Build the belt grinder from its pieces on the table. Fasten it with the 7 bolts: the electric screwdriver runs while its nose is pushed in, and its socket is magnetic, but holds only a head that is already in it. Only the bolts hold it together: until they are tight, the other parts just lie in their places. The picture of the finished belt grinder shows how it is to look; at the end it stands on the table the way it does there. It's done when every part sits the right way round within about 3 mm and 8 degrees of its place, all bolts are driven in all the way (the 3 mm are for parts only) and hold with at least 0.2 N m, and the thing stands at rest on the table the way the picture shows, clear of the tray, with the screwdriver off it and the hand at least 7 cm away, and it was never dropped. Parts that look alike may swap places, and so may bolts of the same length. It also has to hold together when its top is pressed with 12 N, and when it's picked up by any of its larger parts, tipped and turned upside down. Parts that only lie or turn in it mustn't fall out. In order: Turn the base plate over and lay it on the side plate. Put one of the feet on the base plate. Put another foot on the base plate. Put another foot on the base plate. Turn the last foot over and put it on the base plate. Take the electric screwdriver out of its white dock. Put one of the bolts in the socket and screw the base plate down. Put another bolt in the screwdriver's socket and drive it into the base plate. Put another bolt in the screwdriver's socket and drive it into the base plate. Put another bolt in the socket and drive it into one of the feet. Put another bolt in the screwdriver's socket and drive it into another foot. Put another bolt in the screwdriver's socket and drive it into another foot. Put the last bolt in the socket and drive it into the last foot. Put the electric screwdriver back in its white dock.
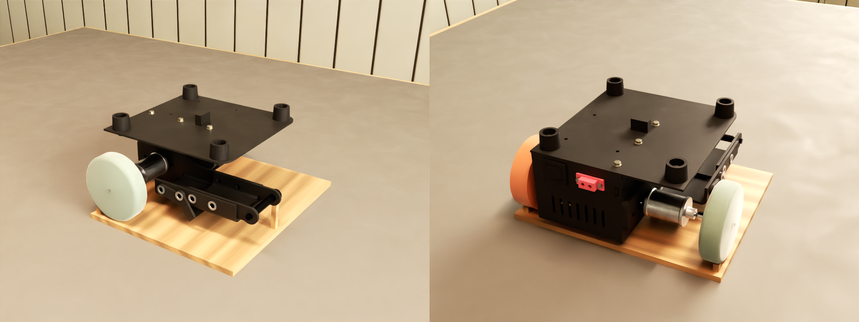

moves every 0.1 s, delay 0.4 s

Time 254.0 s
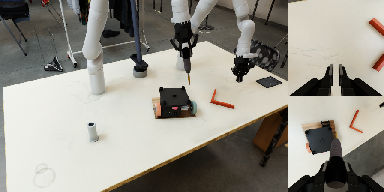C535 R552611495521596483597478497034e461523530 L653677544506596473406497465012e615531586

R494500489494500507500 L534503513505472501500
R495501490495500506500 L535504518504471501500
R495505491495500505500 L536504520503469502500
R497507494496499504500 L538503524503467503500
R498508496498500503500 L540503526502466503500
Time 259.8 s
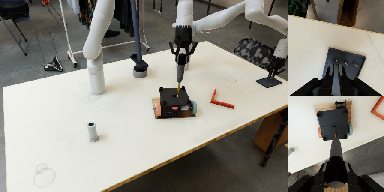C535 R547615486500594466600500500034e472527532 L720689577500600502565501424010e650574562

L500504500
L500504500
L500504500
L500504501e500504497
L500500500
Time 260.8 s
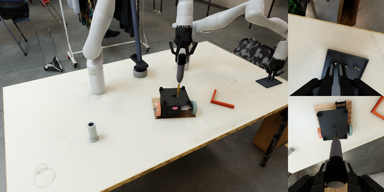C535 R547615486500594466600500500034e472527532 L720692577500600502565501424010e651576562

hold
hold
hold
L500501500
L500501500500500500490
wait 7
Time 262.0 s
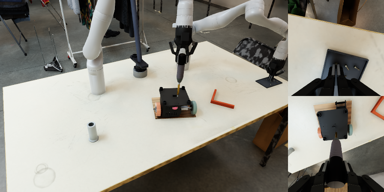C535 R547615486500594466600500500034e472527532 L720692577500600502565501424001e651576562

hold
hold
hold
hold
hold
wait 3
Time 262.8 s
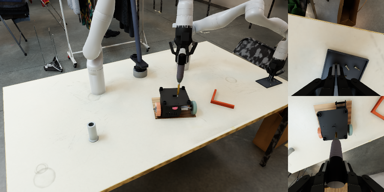C535 R547615486500594466600500500034e472527532 L720692577500600502565501424001e651576561

hold
hold
hold
hold
hold
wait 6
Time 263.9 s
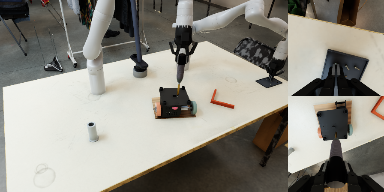C535 R547615486500594466600500500034e472527532 L720692577500600502565501424001e651576561

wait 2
R500500500
R500501501
R499502501
R499502501
R499502501
hold
R499502501
R500503501
R499504501
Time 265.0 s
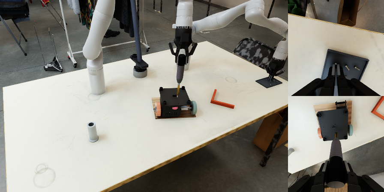C535 R546616486500594466600500500034e472527532 L720692577500600502565501424001e651576561

R500503501
R499504501
R499504502
R498504502
R499505502
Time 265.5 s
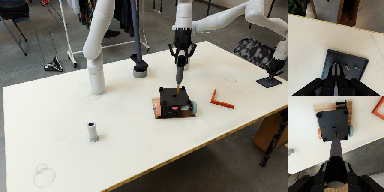C535 R546617486500594466600500499034e472527532 L720692577500600502565501424001e651576561

R500499500500500500500 L500500500
hold
hold
hold
hold
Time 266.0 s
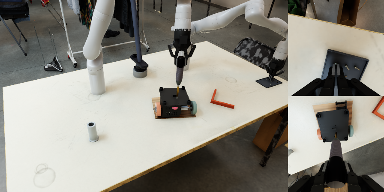C535 R546618487501594465600499500034e471527532 L720692577500600502565501424001e651577561

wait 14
R500499500
R500497500
R500495499
R501494497
R501495496
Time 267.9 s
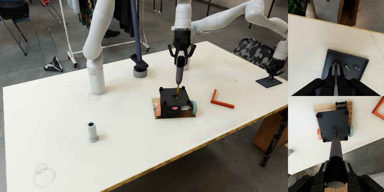C535 R546618487501594466600499500034e471527532 L720692577500600502565501424001e651576562

hold
R500499499
hold
hold
hold
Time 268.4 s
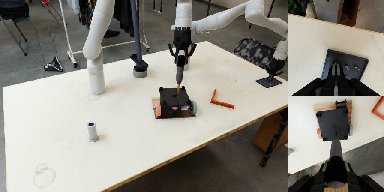C535 R546617486501594466600499500034e471527532 L720692577500600502565501424001e651576562

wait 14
R500499501
hold
hold
hold
hold
hold
hold
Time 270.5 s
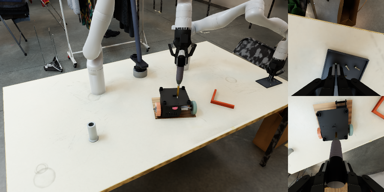C535 R546617486501594465600499500034e471527532 L720692577500600502565501424001e651576562

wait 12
R499500500
R499502500
R499504501
R499504501
R499504501
R500504500
R500504501
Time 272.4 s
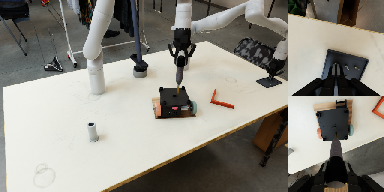C535 R546618486501594465600499500034e471527532 L720692577500600502565501424001e651576562

R499503501
R499504501
R499504500
R500499500500500500500
hold
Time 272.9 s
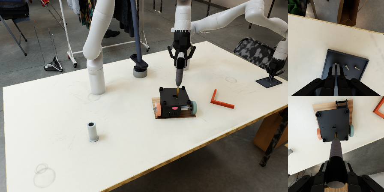C535 R545620486501594465600499500034e471527532 L720692577500600502565501424001e651576562

hold
hold
hold
hold
hold
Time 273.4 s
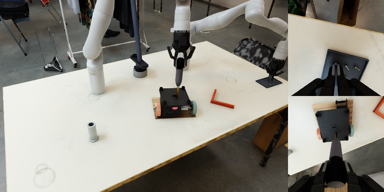C535 R545620486502594465600498500034e471526532 L720692577500600502565501424001e651576562

hold
hold
hold
hold
hold
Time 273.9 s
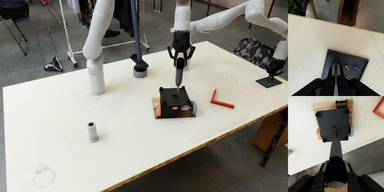C535 R545620486501594465600498500034e471527532 L720692577500600502565501424001e651576562

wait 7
R501500499
R502500498
R502500500
R502500502
R500501504
R498501504
R496501502
R496501499
R498501497
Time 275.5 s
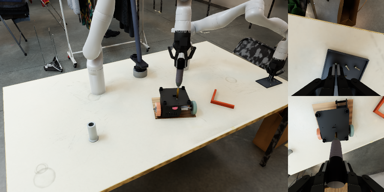C535 R546620486501594465600499500034e472527532 L720692577500600502565501424001e651576562

R499501496
R502501497
R504502498
R504502501
R503501504
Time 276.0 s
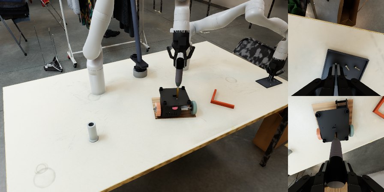C535 R545620486502594465600497500034e470526532 L720692577500600502565501424001e651576562

R500500505
R498500504
R496500502
R496500499
R497500496
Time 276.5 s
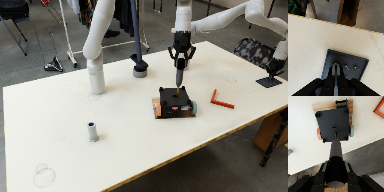C535 R546620486500594465600499500034e472527532 L720692577500600502565501424001e651576562

R499500495
R503500496
R505501498
R505501501
R503500504
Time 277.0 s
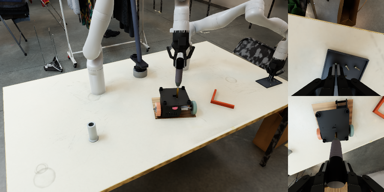C535 R545620486502594465600497500034e470526532 L720692577500600502565501424001e651576562

R500500505
R498500503
R498500500
R499500499
R500500499
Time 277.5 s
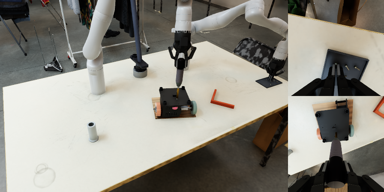C535 R546620486500594465600499499034e472527532 L720692577500600502565501424001e651576562

hold
hold
hold
hold
hold
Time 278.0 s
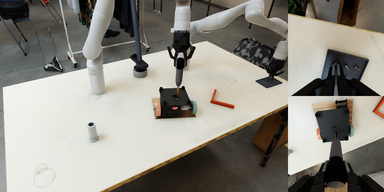C535 R545620486502594465600498500034e471527532 L720692577500600502565501424001e651576562

Re494500464
hold
hold
hold
hold
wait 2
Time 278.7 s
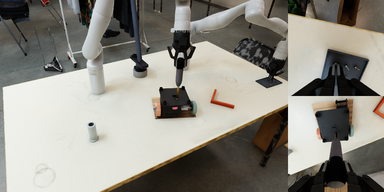C535 R545620486501593464600498500034e470526526 L720692577500600502565501424001e651576562

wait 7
R500501500
R500504500
R500506500
hold
R500504500
R500505500
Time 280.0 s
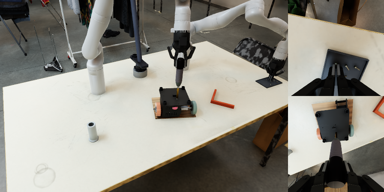C535 R545620486502594465600498500034e469527523 L720692577500600502565501424001e651576562

hold
R500505500
R500505500
hold
R500505500
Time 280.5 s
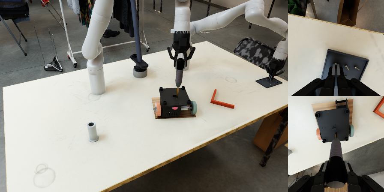C535 R545621486502594465600498500034e469527523 L720692577500600502565501424001e651576562

hold
R500506500
hold
R500505500
hold
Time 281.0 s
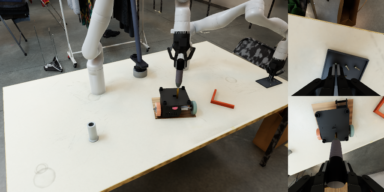C535 R545621486502594465600498500034e469527523 L720692577500600502565501424001e651576562

hold
hold
R500505500
hold
hold
